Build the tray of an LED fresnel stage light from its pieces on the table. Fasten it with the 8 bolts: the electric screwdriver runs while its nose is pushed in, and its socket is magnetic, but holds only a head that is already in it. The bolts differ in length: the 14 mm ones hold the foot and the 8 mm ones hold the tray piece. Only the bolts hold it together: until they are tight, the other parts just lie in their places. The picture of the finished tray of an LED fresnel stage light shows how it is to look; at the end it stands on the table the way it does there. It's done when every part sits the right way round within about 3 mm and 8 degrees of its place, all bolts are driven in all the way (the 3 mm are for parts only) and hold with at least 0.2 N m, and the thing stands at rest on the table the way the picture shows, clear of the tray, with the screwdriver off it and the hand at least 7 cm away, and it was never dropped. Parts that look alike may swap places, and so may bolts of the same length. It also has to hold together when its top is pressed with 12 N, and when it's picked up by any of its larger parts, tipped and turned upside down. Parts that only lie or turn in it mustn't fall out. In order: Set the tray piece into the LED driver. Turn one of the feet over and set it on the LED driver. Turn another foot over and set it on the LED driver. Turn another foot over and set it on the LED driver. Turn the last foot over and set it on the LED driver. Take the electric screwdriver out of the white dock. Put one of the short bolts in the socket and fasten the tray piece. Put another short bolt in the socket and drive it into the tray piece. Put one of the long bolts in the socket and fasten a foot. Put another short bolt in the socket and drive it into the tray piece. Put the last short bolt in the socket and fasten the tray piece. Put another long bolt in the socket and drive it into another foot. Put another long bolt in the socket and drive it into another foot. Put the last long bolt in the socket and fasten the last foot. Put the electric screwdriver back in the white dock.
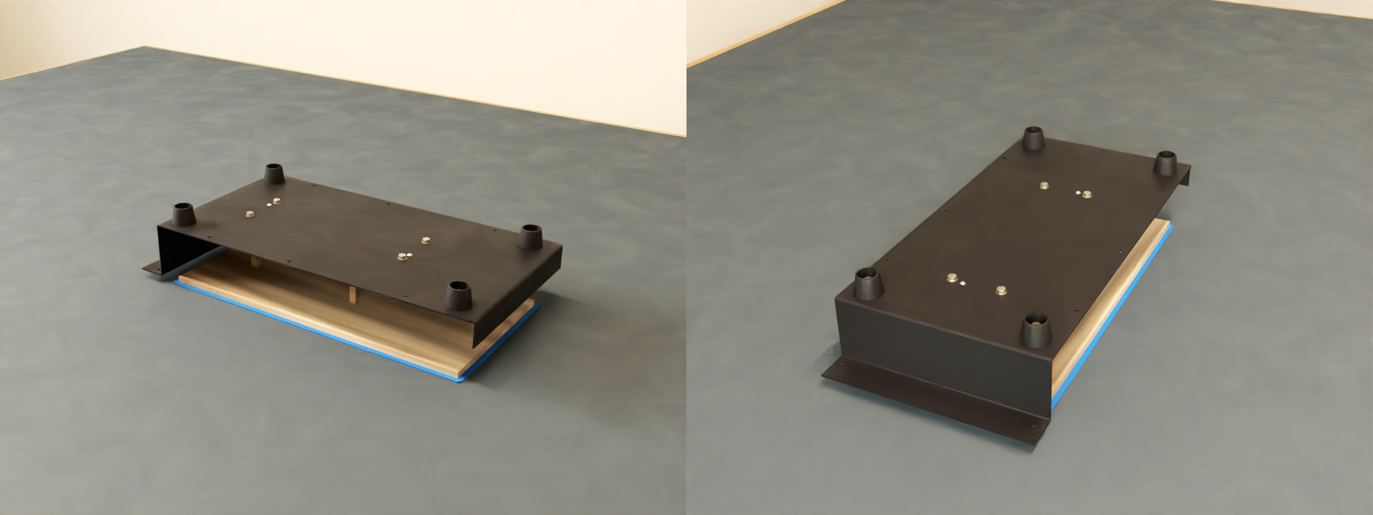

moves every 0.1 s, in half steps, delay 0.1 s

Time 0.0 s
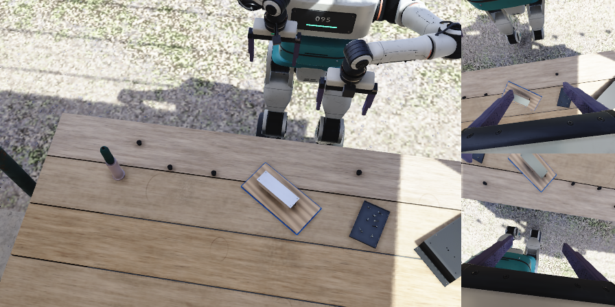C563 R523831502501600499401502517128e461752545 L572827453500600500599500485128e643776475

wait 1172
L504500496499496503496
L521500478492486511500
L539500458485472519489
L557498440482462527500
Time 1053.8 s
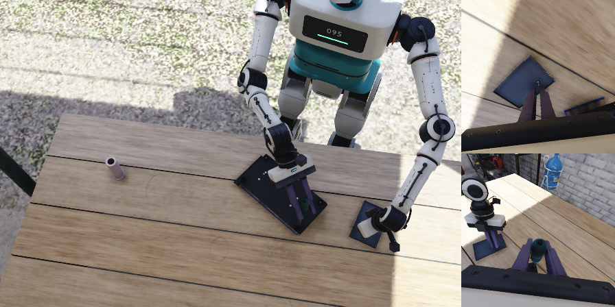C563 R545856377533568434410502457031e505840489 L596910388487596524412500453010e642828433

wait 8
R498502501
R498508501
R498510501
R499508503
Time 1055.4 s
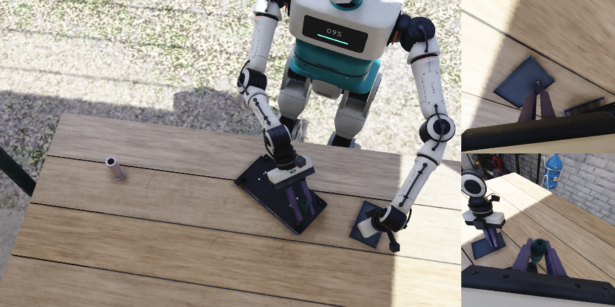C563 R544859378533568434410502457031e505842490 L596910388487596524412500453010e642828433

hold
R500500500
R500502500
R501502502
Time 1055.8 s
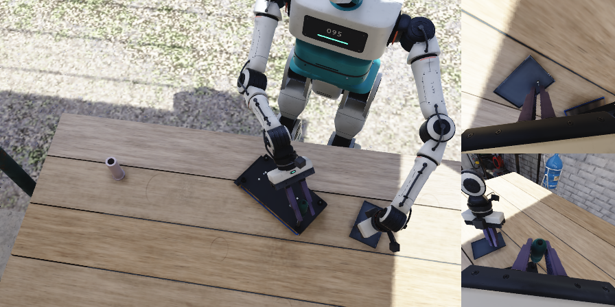C563 R545860378533568435410502457031e505842490 L596910388487596524412500453010e642828433

R501502502
R500500500
R500502500
hold
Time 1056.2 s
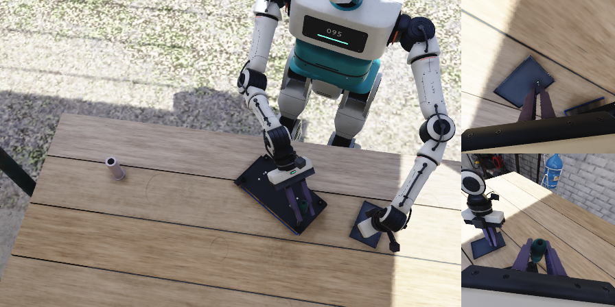C563 R545861378533568434410502457031e505842490 L596910388487596524412500453010e642828433

R501500502
R501500502
hold
R498502501
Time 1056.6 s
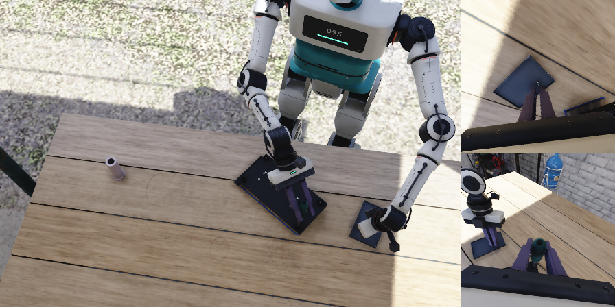C563 R545861378533568434410502457031e505843491 L596910388487596524412500453010e642828433

R501502502
R501502502
R501502502
hold
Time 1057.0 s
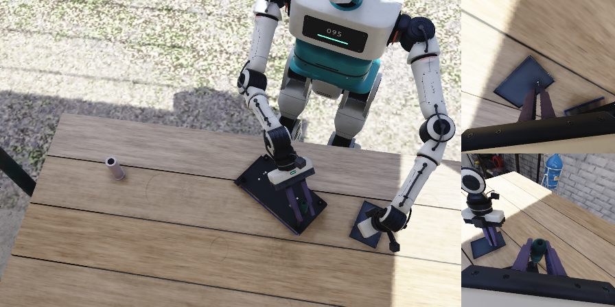C563 R545862378533568434410502457031e505843491 L596910388487596524412500453010e642828433

R500504500
R500498500
hold
hold
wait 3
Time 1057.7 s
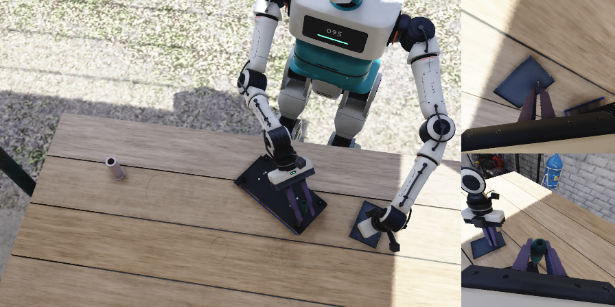C563 R545862378533568434410502457031e505843491 L596910388487596524412500453010e642828433

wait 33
R499500503
R498506501
R500512500502500499500
R500518500
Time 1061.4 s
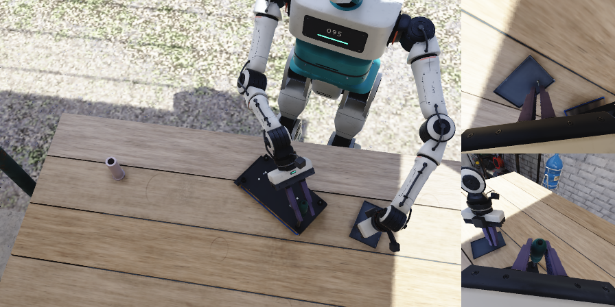C563 R545862378533568434410502457031e505843491 L596910388487596524412500453010e642828433

R500520500
R500520500
hold
R499518503
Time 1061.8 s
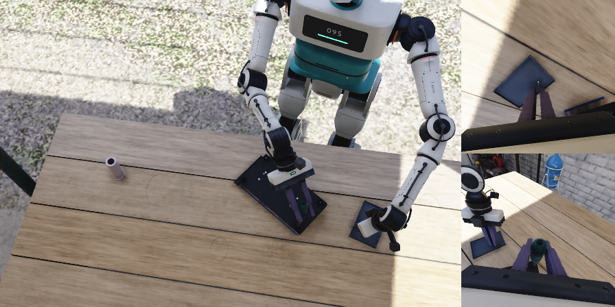C563 R545863378533568434410502457031e506843491 L596910388487596524412500453010e642828433

R499518503
hold
R500518500
hold
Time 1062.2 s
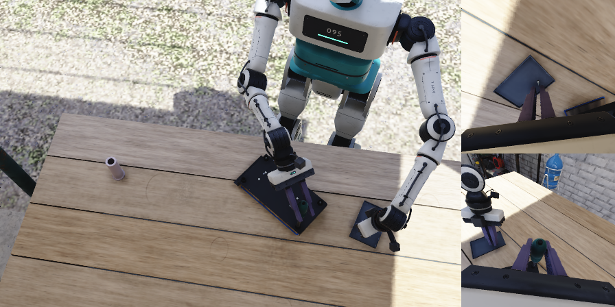C563 R545863378533567434410502457031e505844491 L596910388487596524412500453010e642828433

R500518500
hold
hold
hold
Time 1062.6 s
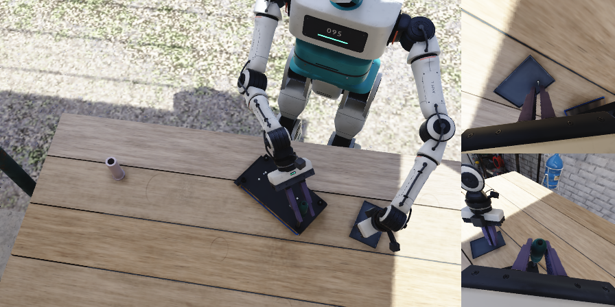C563 R545863378533568434410502457031e506844491 L596910388487596524412500453010e642828433

R500518500
hold
hold
R498518501
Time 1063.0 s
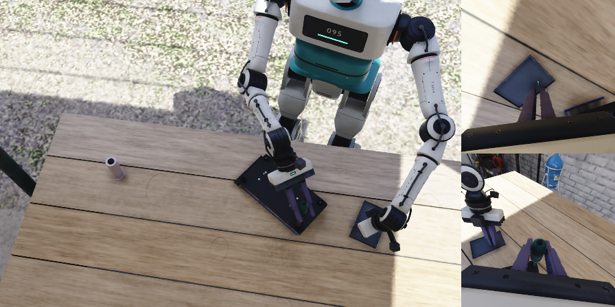C563 R545863378533568434410502457031e506844491 L596910388487596524412500453010e642828433

hold
hold
R500518500
hold
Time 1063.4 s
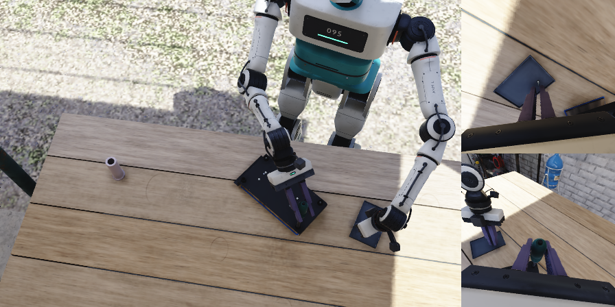C563 R545863378533568434410502457031e506844491 L596910388487596524412500453010e642828433

hold
hold
R498518501
hold
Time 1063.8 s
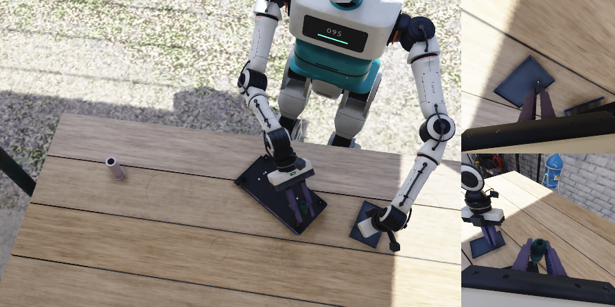C563 R545863378533568434410502457031e506844491 L596910388487596524412500453010e642828433

hold
R500518500
hold
hold
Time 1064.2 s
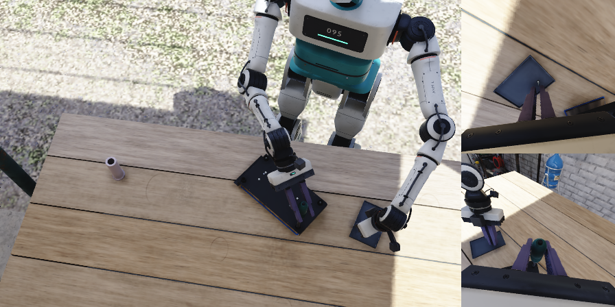C563 R545864378533568434410502457031e506844491 L596910388487596524412500453010e642828433

hold
R498518501
hold
hold
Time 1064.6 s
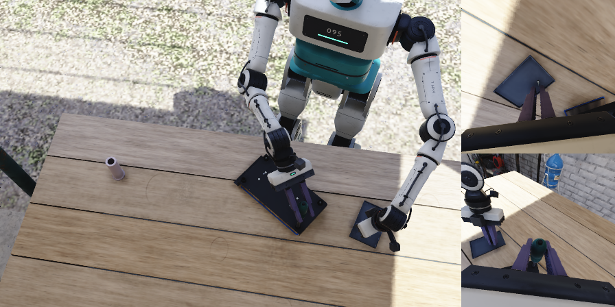C563 R545864378533568434410502457031e506844491 L596910388487596524412500453010e642828433

R500518500
hold
hold
hold
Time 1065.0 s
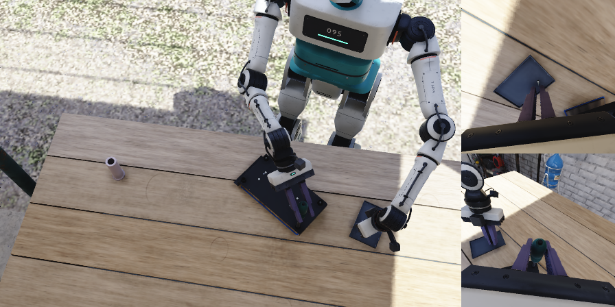C563 R545864378533568434410502457031e506844491 L596910388487596524412500453010e642828433

R498518501
hold
hold
R500518500
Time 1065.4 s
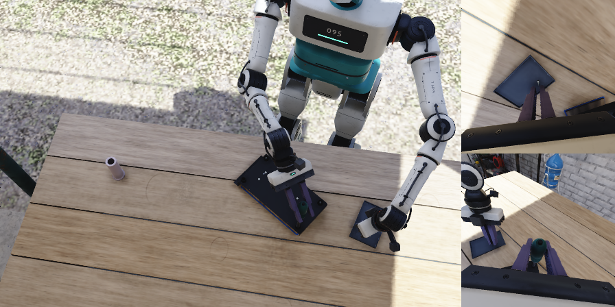C563 R545864378534567434410502456031e506844491 L596910388487596524412500453010e642828433

hold
hold
hold
Re525522505
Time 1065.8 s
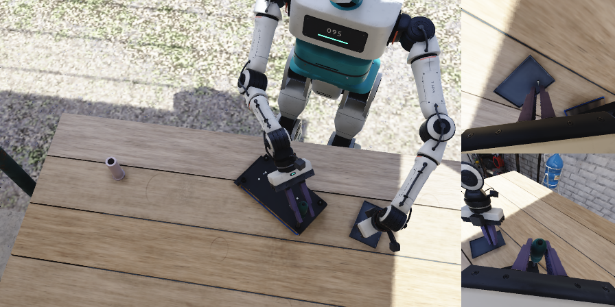C563 R545864378533568434410502457031e506844491 L596910388487596524412500453010e642828433

hold
hold
hold
hold
hold
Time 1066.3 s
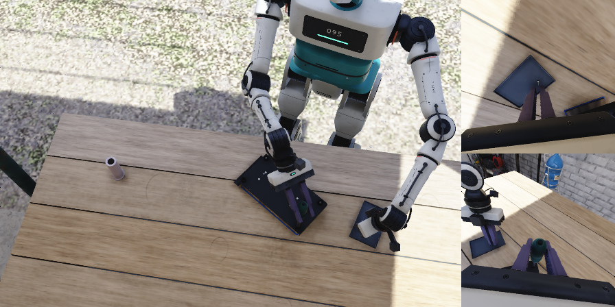C563 R545864378533568434410502457031e509846491 L596910388487596524412500453010e642828433

hold
hold
hold
hold
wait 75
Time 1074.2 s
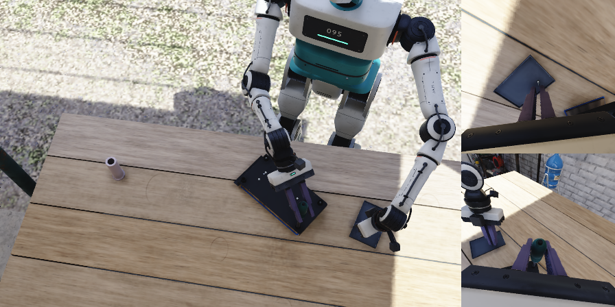C563 R545864378533567434410502457031e509846491 L596910388487596524412500453010e642828433

hold
hold
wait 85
R499516503 L499502498500500500503
R499508503 L497508499500502500503
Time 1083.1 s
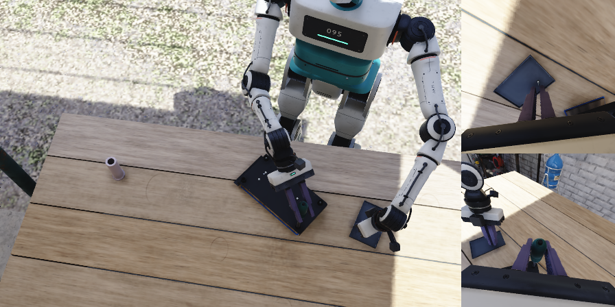C563 R545864378533567434410502457031e509846491 L596910388487596524412500453010e642828433

R501498502 L495516498500504500503
R498486501 L495518498500504500497
R498474501 L499514498
R499464503 L501510502
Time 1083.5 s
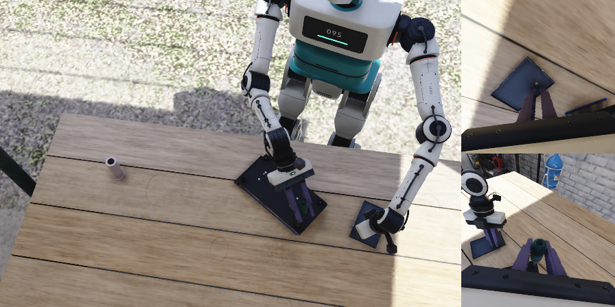C563 R545862378534568434410503457031e509846491 L596913388488596525410500455013e640829433

R502470504 L501508502
R502486499 L500506500
hold
hold
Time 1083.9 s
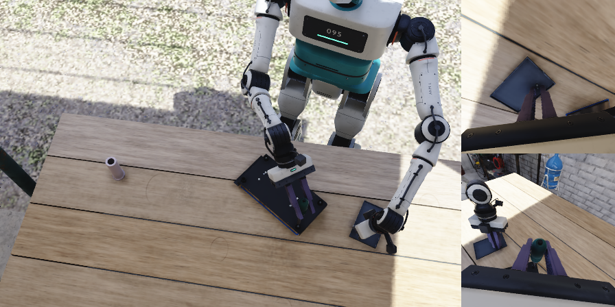C563 R545857378533568435410503457031e508843489 L596914388488596524410500455009e639830433

L500504500500500500494
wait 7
R500498500
hold
hold
hold
hold
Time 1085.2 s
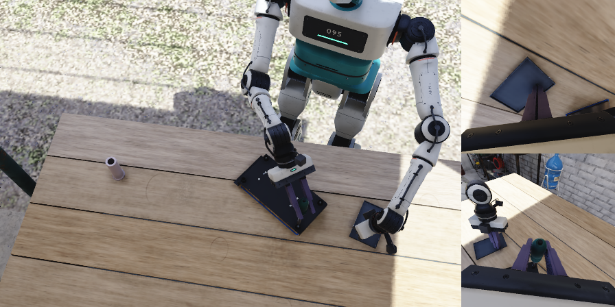C563 R545857378533568435410503457031e508843489 L596914388488596524410500455001e639830433

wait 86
R494496505500504500500 L496488502
R483492515500510500500 L493462504
R477488521501514502500 L479446508493506508500
R476486523503516501500 L462448519482518518500
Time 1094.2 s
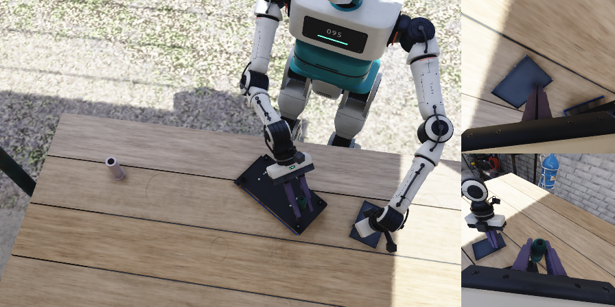C563 R542856380530568433408503461031e507844490 L594909389487596523410499456001e641828433

R478484522503516501500 L453454526476526523500e576480509
R473482527503518501500 L440452532471530526500
R466480535503522501500 L428448539465532529500
R462478539502526499500 L421450540461534529500
